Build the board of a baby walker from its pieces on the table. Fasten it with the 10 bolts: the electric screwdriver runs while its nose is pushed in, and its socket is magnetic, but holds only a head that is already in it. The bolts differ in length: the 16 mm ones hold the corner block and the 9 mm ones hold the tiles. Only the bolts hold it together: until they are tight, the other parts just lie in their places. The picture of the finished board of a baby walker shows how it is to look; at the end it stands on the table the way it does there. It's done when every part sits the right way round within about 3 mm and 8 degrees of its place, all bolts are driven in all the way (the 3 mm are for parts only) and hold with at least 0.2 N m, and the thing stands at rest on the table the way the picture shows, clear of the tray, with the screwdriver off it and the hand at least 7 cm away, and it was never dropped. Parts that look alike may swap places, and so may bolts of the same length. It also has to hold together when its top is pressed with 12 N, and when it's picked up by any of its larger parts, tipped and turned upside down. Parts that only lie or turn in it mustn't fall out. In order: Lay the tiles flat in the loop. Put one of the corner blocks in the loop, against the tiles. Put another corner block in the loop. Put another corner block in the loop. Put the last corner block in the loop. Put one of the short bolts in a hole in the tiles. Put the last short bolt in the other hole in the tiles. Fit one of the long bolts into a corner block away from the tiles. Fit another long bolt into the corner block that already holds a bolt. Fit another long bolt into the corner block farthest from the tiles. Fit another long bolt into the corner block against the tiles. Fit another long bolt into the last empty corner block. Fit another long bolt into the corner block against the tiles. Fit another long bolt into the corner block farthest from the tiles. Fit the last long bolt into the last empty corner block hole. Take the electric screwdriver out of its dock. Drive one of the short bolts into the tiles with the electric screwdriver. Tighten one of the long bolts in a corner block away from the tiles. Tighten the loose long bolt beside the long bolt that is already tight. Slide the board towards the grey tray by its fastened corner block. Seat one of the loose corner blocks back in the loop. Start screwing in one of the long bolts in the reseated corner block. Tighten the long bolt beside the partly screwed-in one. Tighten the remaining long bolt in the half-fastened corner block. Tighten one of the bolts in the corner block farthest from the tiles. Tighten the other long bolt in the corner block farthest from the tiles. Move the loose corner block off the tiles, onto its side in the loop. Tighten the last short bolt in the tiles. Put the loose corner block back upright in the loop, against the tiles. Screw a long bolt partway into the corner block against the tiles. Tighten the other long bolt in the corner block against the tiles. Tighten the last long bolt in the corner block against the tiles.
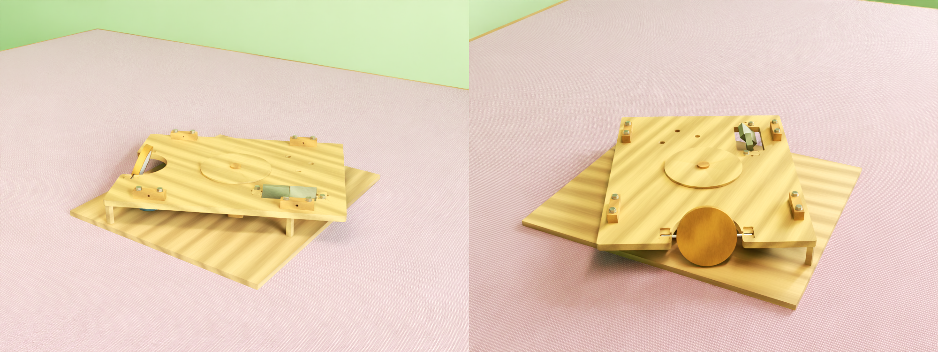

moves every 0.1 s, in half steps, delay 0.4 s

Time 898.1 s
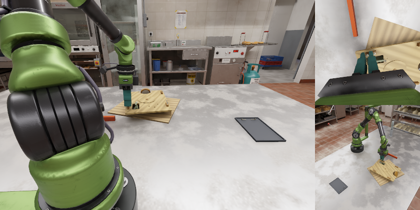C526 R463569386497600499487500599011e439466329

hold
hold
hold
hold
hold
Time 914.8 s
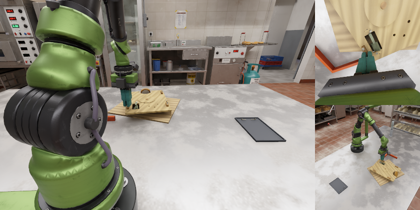C526 R463569386500600500598500482005e473461328

R501502499500528500507
R500502497500554500500
R499502499500582500500
R499502499500604500500
R499502499499612501500
R499502499499612501500
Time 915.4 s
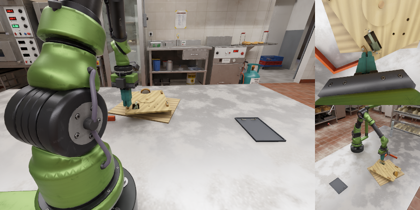C526 R463569386500600500596500474005e474461328

R499502499500612500500
R499502499500614500500
R499502499500614500500
R500502500499614501500
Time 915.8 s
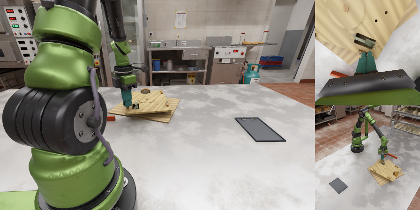C526 R463569386500600500557500418005e470461328

R500502500499614501500
R500502500499614501500
R500502500499612499500
R500504500499612499500
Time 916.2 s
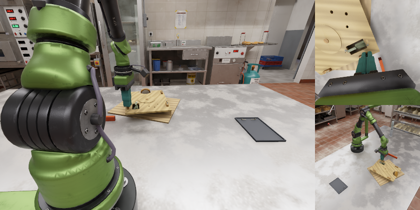C526 R463569386500600501477501403005e466460327

R501504499500614500500
R500504497500614500500
R500504497500612500500
R500504497499612501500
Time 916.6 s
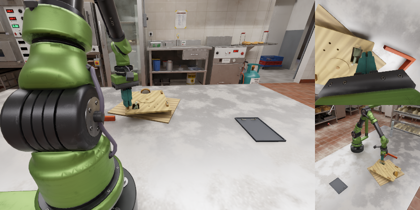C526 R463569386500600500413500451005e461460328

R500502497499614501500
R500502497497614500500
R499502499499614499500
R499502499500612500500
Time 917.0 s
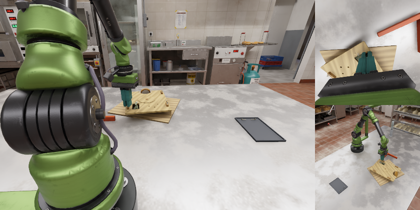C526 R463569386500600500405500532005e457461328

R499502499500612500500
R500502497500614500500
R499502499500614500500
R499502499500612500500
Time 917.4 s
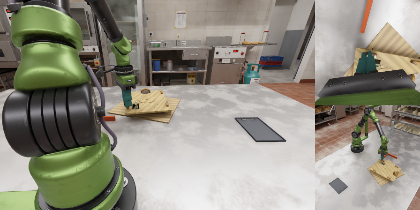C526 R463569386500600500460500592005e452461328

R499502499500612500500
R500502500500614500500
R500502500499614501500
R501502499499606501500e456522506
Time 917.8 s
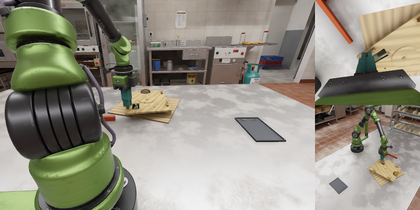C526 R463569386500600500541500591005e446463328

R501502499499584499500
R501500499499558499500e465520503
R501500499499530499500
hold
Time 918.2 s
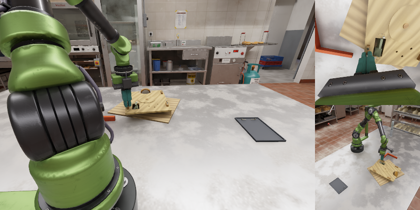C526 R463569386500600500591500540005e438465328

hold
hold
hold
R500500500500500500514
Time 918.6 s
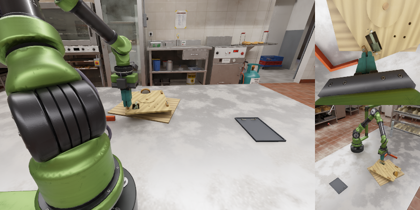C526 R463569386500600500599500486005e431469329

R500500500500500500504
hold
hold
hold
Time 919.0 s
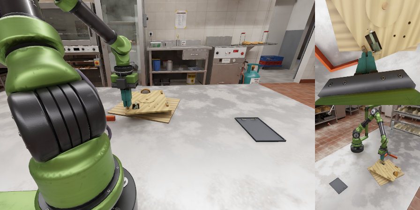C526 R463569386500600500599500485005e431469329

hold
hold
hold
hold
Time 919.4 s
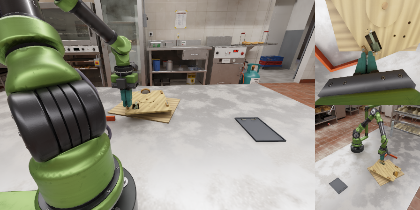C526 R463569386500600500599500485008e431469329

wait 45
R500496500
R500490500
R506482503500498500500
R514472505500492500500
R530466511500484500528
R550466519500474500500
R571472526500464500500
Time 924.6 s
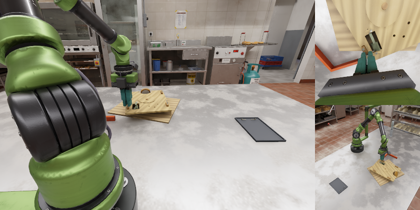C526 R463568386500600500599500485008e431469328

R586478530500458500500
R598484529500456500500
R602488528500454500500
R602492522500454500500
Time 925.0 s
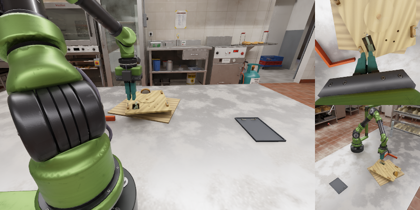C526 R469562388500600500600500497016e436467329

R600494515500456500500
R602496509500456500500
R602498506500456500500
R601500502501458499500
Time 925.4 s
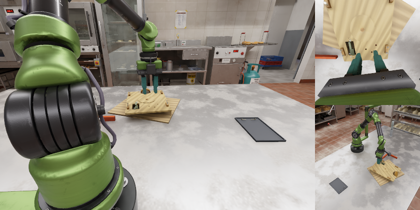C526 R489558394500600500596500529036e448468337

R599500498503460500500
R597500491500460500500
R594500486500460500500
R594504480501460499500
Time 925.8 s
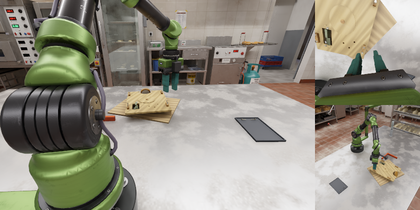C526 R511557397500600499582501558036e463472343

R596510474501462499500
R596514469500462500500
R595514464500462500500
R593516463500462500500
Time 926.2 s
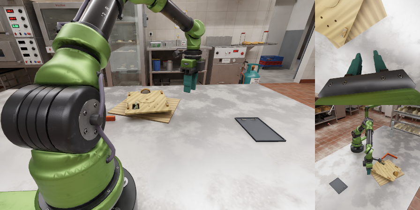C526 R531557396500600499561501579036e477476346

R594522462501462499500
R589534459501464499500
R580546459500468500500
R570550461500472500500
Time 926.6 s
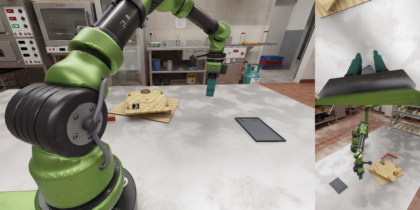C526 R552560389500600500536501593036e492482345

R558548463501476499500
R543538471501480499500
R529526480500488500500
R517516491500494500500
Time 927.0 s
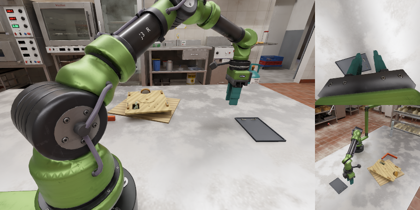C526 R571567381500600500511500599036e506491342

hold
hold
hold
hold
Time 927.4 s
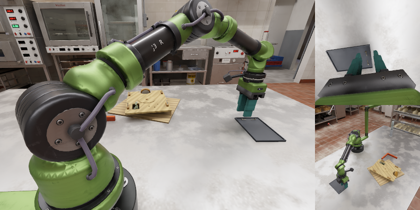C526 R580575374500600500496500600036e515498339

hold
R501500499
hold
hold
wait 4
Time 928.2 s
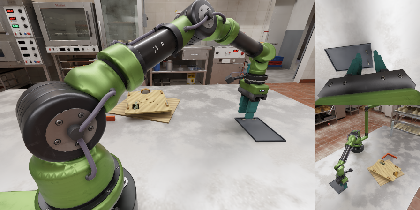C526 R581576374500600500496500600036e515498339

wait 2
R500500500500500500497
R500502500503500500500
R500504500508500500500
R501506499513500501500
R501508499516500501500
R501508499516500501497
R501506499511500499500
R500504500506500500497
R500500500
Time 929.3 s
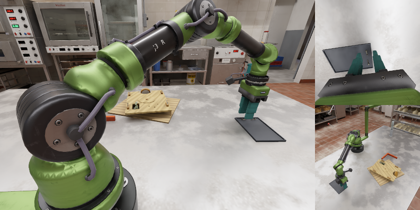C526 R581577374500600505496495600033e515497337

R500498500500500500497
hold
R500500500500500500497
hold
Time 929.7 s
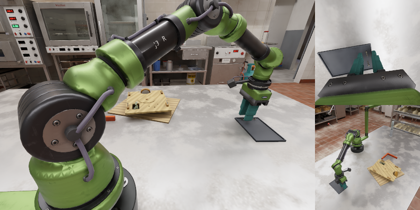C526 R582578374499599513496487599027e516494335

R501504499500500500497
R501506499
R499508499500500500497
R499508499
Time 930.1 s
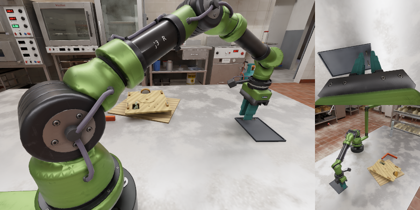C526 R582578374499599513496487599021e516494335

R500510500500500500497
R501512499
R500510500
R500510500
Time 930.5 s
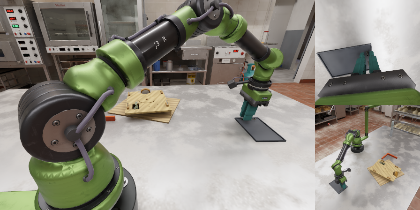C526 R582579373499599513496487599015e516494335

R500500500
hold
hold
hold
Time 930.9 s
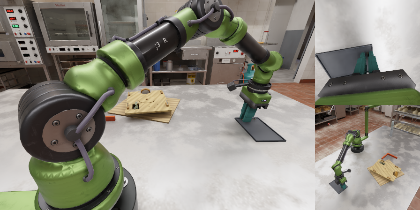C526 R582581373500599513496487599012e517495335

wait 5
R500502500500500500496
hold
R500502500500500500496
R500502500500500500497
hold
hold
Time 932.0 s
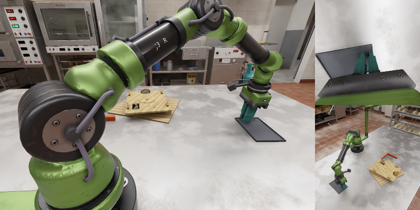C526 R582581373499599513496487599012e517495335

hold
hold
hold
hold
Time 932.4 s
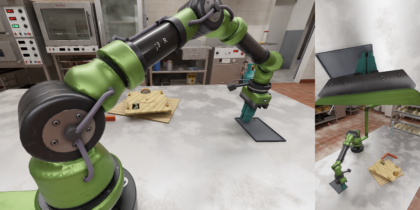C526 R582581373499599513496487599006e517495335

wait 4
R500500500
R499496499
R499492499
R500490497
R500492494
R501496493
hold
R500502497
